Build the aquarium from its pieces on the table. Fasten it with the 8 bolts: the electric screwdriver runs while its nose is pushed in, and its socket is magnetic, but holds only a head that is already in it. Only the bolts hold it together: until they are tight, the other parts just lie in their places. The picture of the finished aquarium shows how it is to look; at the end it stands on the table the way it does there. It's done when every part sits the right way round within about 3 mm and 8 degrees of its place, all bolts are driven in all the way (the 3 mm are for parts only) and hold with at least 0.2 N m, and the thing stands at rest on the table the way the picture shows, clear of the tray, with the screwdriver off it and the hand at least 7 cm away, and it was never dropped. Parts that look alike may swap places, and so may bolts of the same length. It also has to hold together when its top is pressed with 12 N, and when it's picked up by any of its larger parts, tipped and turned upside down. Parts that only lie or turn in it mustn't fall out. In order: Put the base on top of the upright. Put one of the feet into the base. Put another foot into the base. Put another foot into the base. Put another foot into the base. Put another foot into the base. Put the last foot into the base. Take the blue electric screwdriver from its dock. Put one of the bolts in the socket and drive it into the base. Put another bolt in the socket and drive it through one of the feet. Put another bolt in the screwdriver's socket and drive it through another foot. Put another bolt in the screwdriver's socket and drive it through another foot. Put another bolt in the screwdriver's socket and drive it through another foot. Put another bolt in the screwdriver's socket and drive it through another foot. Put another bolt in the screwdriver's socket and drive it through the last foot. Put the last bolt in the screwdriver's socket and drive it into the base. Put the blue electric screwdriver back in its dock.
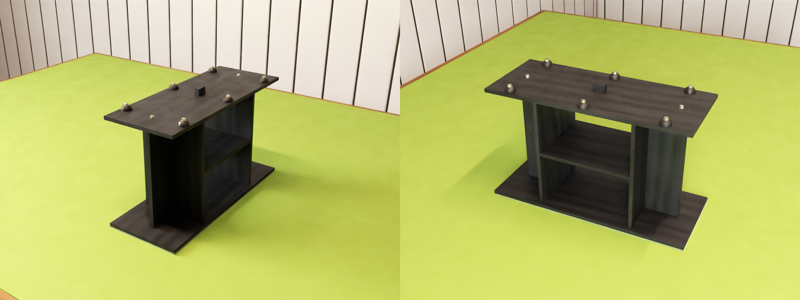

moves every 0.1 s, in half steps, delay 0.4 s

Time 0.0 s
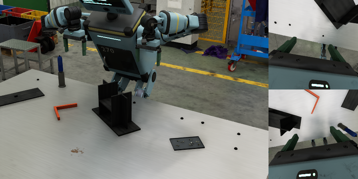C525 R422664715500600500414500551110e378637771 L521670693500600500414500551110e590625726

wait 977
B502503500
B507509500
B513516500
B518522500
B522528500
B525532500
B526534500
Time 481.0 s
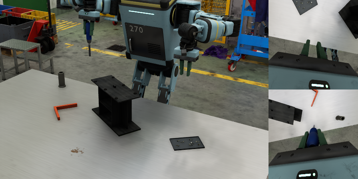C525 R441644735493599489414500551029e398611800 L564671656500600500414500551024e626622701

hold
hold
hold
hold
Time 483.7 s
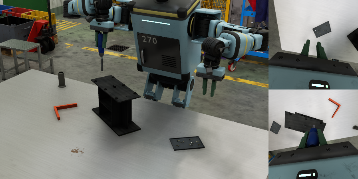C525 R460643680493599488414500551029e417610743 L582670602500600500414500551024e644622647

hold
hold
hold
hold
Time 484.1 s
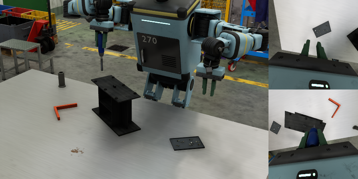C525 R460643679493599488414500551029e417610743 L582671601500600500414500551024e644622647

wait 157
R504502497 L497512505498488500500
R509504492 L493528507495470503497
R507504495 L492546512491450504500
L489560516487432505497
L487568519484424503500
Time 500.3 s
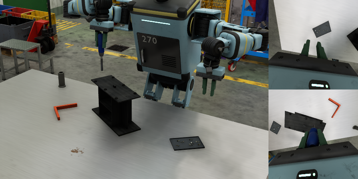C525 R460643679493599488414500551029e417610743 L582671601500600500413500550024e644622647

R500498500 L487568519484424501497
L487568517485424499500e486514491
L489570518485422497497
L490570520484420493500
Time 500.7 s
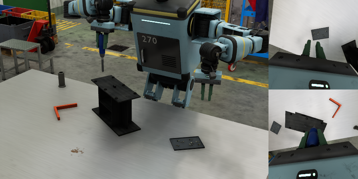C525 R461644678493599488414500551029e418611742 L580680604500600493402501518018e646625648

L490570522486420493497
L492568522488422490500
L494566522489422488500e444528475
L493568524491422487500
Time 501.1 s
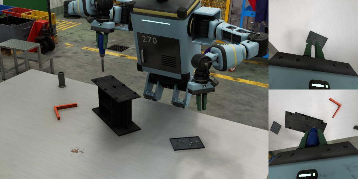C525 R461644678493599488414500551029e418611742 L578697608510598483411501455012e642630645

L491568526493424487500
L491576528495426485500
L493582526497430486500
L495574517498452490500
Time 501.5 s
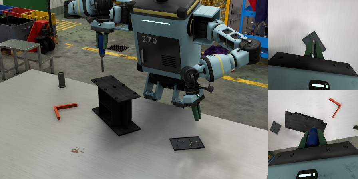C525 R461644678493599488414500551029e418611742 L576711613528595485451501413009e630637640

L496558509499478496500
L498538502
L500526500
L498516500
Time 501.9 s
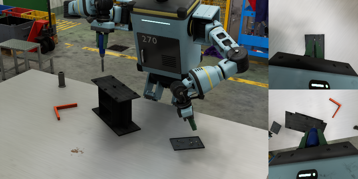C525 R461644678493599488414500551029e418611742 L574726618541591499496501400009e620646638

L498510500
L500506500
hold
L500502500
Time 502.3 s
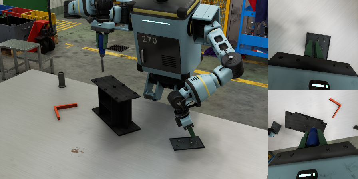C525 R461644678493599488414500551029e418611742 L574736619543590503506500400009e616652639

hold
hold
hold
hold
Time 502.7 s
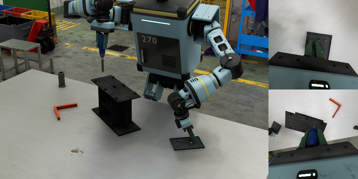C525 R461644678493599488414500551029e418611742 L574737619543590503506500400009e616652639

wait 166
L500502502
L500506502
L500506500
L500504500
L500504500
L500506500
L500506500
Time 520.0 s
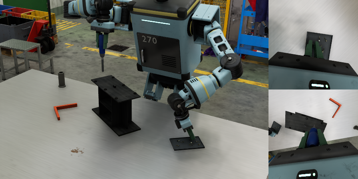C525 R461644678493599488414500551029e418611742 L574738619543590503506500400009e615653639

L500504500
L498504500
L498506500
L500506500
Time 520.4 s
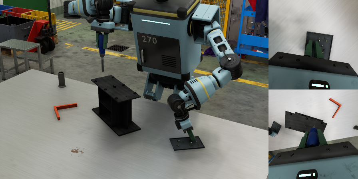C525 R461644678493599488414500551029e418611742 L574739619543590503506500400009e615653639

L500500500
hold
hold
hold
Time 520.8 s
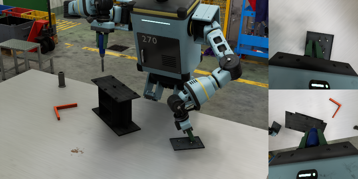C525 R461644678493599488414500551029e418611742 L574740619543590503506500400009e615654639

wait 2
L500500500500500500497
hold
L500500500500500500497
hold
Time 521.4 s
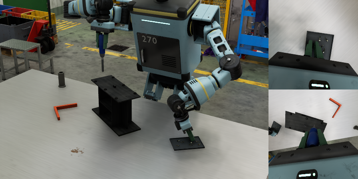C525 R461644678493599488414500551029e418611742 L574740619543590503506500400009e615654639

hold
hold
L500500500500500500504
hold
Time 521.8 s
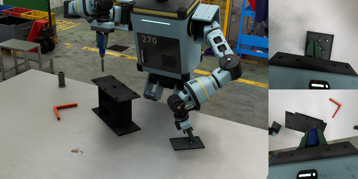C525 R461644678493599488414500551029e418611742 L574740619543590503506500400002e615654639

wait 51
L500498500
L500480502
L498456502
L485432505500504508500e527478501
L469418510500508518500
L449418518500512529500
L429428524502516538500
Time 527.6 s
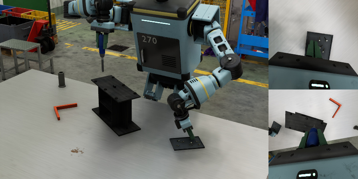C525 R461644678493599488414500551029e418611742 L573735619542590502506500400002e616652639

L418432529502518542500
L416432529505518544500
L414432529507518545500
L416434531507518545500
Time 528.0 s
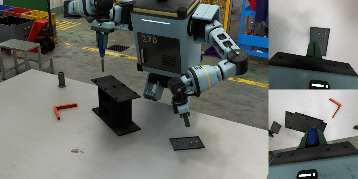C525 R461644678493599488414500551029e418610742 L563719623523597499497500400002e623646639

L419434533509518543500e506488499
L415432535509518545500
L410440538511518545500
L404454542513520544500
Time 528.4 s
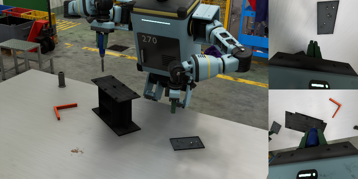C525 R461644678493599488414500551029e418610742 L544704629491600502483500401002e626644640

L399466545515520544500
L397474545517518544500e464528495
L397478547519518543500
L399480547518518541500
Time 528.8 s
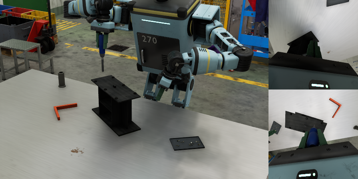C525 R461644678493599488414500551029e418611742 L525691638460591513469500405002e624644639

L400486549518516539500
L405494546517514535500
L426508537513510524500
L452522526506506511500
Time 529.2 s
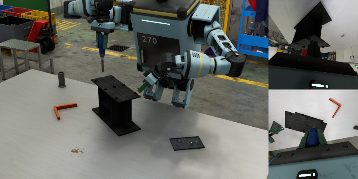C525 R461644678493599488414500551029e418611742 L503686648438572531456501410002e614652638

L473524516
L485518509
L493512505
L495510503
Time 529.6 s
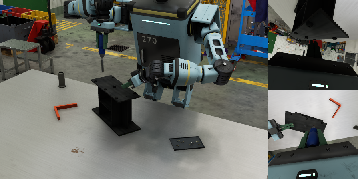C525 R461644678493599488414500551029e418611742 L487687656429556543449501414002e603661641

hold
L498502502
hold
hold
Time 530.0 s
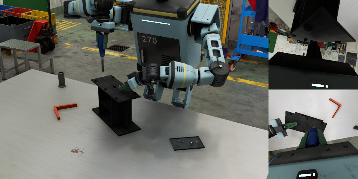C525 R461644678493599488414500551029e418611742 L484690657429556543449500414002e600663641

L500500500
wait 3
L500506500
L500512500
L500514500
L500510500
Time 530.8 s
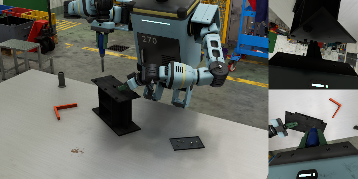C525 R461644678493599488414500551029e418611742 L484690657429556543449500414002e600663641

hold
hold
hold
hold
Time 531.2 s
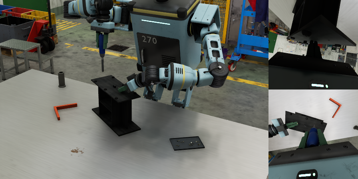C525 R462644678493599488414500551029e418611742 L484692657429556543449500414002e600664642

L500508500e499510506
hold
L500506500
hold
hold
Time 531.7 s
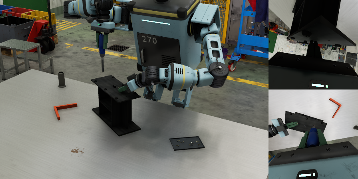C525 R461644678493599488414500551029e418611742 L484692657429555543449500414002e600664642

hold
hold
L500504500
hold
L500506500
hold
hold
L500504500
L500506500
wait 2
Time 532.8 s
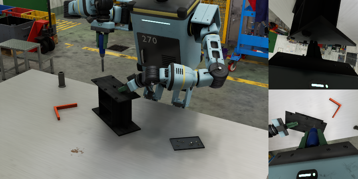C525 R462644678493599488414500551029e418611742 L484692657429555543449500414002e600665643

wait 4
R508500490500504500500
R520504478500512500500
R535510460500522500500
R550516445500532500500
R559518437500536500500
R559518437500536500500
R552516445498532500500
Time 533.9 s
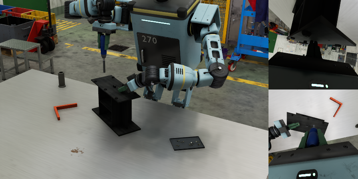C525 R466645674492599489419500558029e421610736 L484692657429556543449500414002e600665643

R540514457498526500500
R527514472498518500500
R513514485e514500487
R505514493500502500500
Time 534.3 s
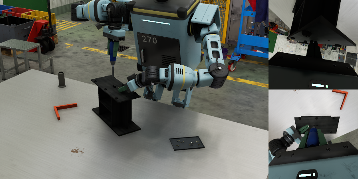C525 R478649661489599492437500577029e433610722 L484692657429555543449500414002e600665643

R500510498
R500506498
L500504500
R500500500
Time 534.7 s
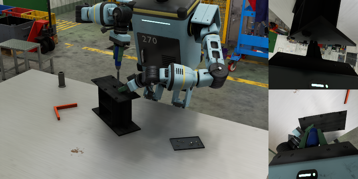C525 R482653657488599492443500582029e437611718 L484692657429555543449500414002e600666642

L500506500
hold
hold
hold
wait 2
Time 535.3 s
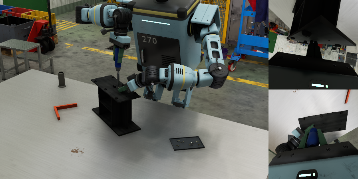C525 R482654657488599492443500582029e437611718 L484692657429555543449500414002e600666642

Re501530494
Re504552489
Re505558487
Re510552488
Re512554487
Re514542489
hold
